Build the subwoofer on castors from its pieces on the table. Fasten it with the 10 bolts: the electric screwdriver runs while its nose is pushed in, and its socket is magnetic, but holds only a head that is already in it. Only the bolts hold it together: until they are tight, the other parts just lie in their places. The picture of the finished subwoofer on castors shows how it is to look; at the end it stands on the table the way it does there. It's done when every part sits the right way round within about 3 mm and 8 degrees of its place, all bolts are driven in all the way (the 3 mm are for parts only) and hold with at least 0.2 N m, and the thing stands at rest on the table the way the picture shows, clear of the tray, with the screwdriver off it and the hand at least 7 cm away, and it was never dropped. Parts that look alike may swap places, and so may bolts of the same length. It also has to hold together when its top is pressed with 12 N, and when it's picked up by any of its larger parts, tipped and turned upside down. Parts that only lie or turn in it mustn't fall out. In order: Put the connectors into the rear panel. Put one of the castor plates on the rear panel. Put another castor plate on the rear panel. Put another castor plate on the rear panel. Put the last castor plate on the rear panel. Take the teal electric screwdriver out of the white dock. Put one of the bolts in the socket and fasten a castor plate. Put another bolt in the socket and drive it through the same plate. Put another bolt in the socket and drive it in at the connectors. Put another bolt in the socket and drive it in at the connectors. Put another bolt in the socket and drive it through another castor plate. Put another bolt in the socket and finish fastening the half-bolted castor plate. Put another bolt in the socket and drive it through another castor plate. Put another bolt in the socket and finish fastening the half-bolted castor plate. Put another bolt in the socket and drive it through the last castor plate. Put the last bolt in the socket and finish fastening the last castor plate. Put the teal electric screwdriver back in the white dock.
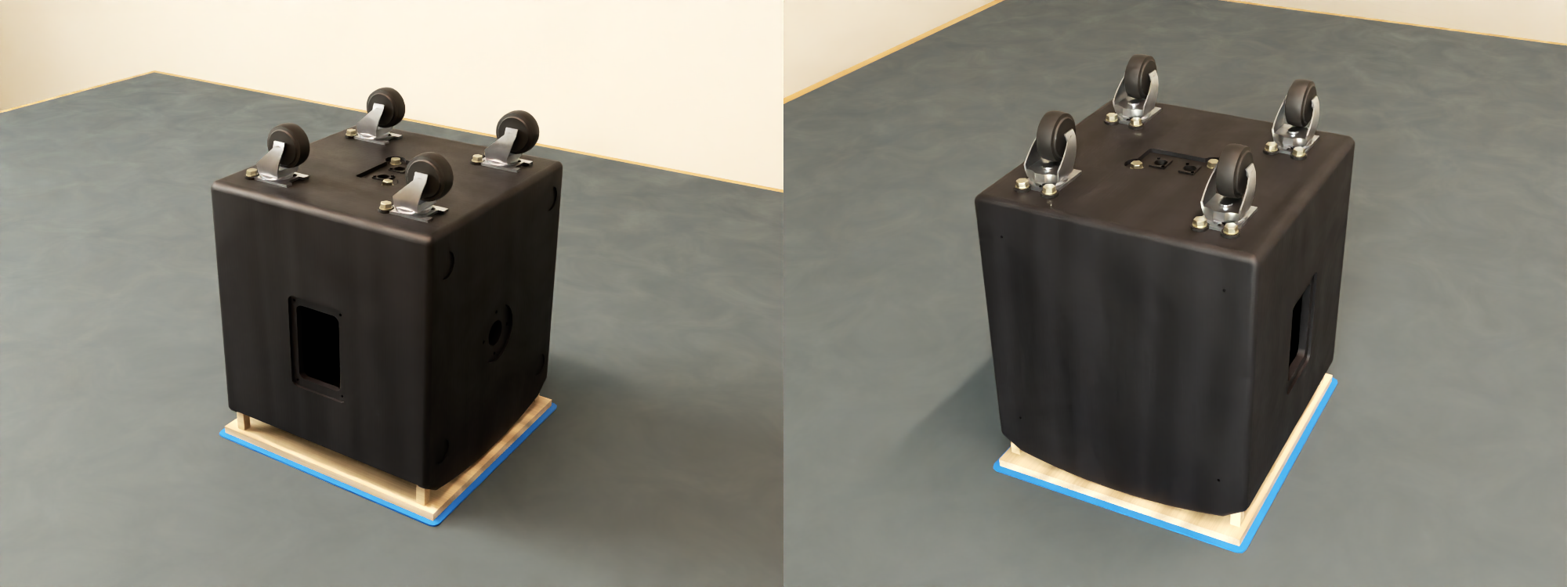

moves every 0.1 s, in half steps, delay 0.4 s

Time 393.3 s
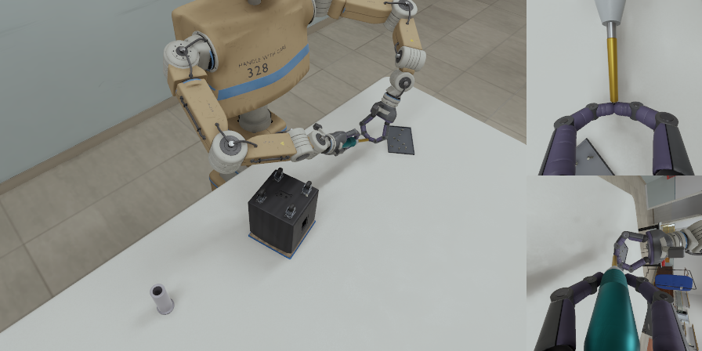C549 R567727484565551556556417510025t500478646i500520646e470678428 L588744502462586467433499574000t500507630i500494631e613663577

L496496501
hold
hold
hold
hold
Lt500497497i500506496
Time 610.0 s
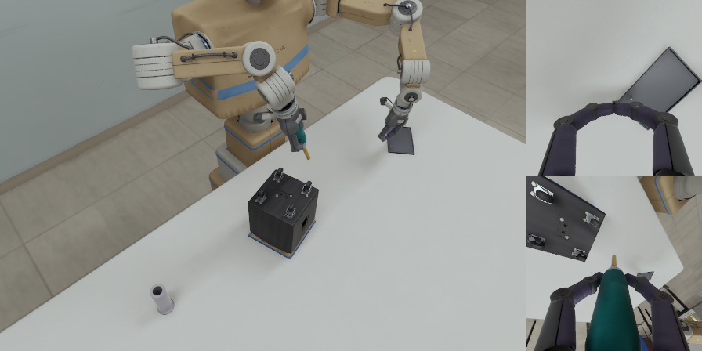C549 R521678439532591528513466593025t500478646i500520646e441610424 L605745506492599511576499565000t500507630i500494631e607649547

R538550544526522489500 L466500497499394530500
R542558546530522491500 L467498498493400532500
R546564548535522490500 L468498500487412531500
R550568551538524491500 L477498502487440524500
R550570551539524492500 L486496500490464514500
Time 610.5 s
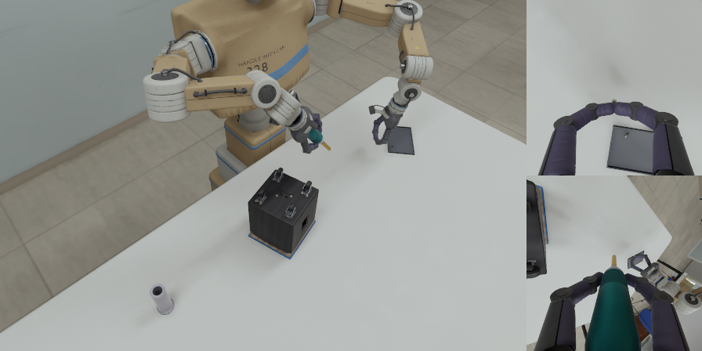C549 R533690451547578541528443577025t500478646i500520646e444623417 L594744503470595495486501599000t500507630i500494631e610655555

R545564544536520492500e529588504 L494496499495484506500
R538556537531516493500 L496498501e501498504
R528542529524512496500 L497498502498500501500
R518524522517508496500
R506510513
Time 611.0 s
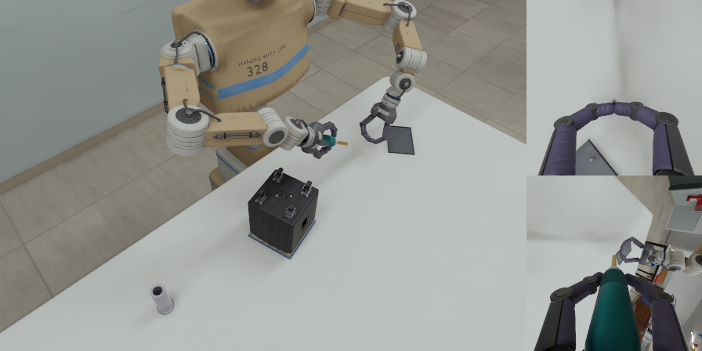C549 R546708464560560552537421549025t500478646i500520646e451646414 L588744501463587467434499575000t500507630i500494631e613665576

R499500506502502499500
hold
hold
R497496500
hold
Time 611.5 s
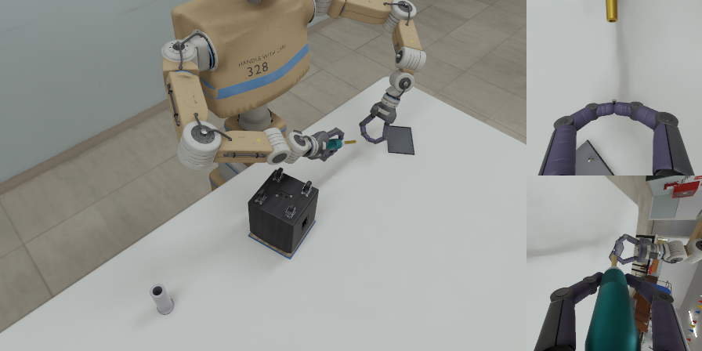C549 R552716470566550556537413532025t500478646i500520646e455659416 L588744501462586466433500574000t500507630i500494631e613664577

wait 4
R498498501
R506502508496498498500
R517510517493494493500
R529520528486490488500
R541528537482486485500
R539528539482488485500
R532522531486490488500
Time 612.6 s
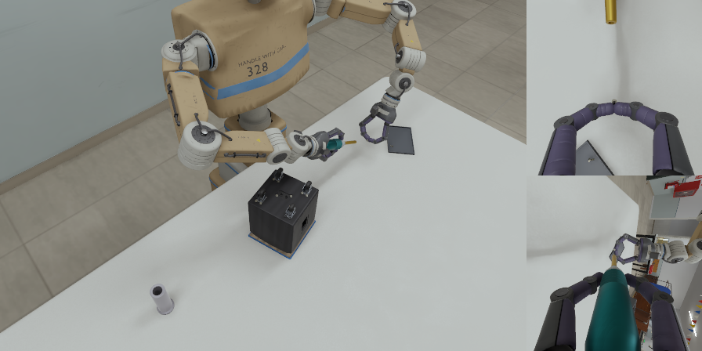C549 R553717471566550556537413533025t500478646i500520646e456660417 L588744501462586466433500574000t500507630i500494631e613664577

R523516523491494494500 Lt500495497
R517510517495498496500
R513508515
R511506512499500498500
R507502507493494493500
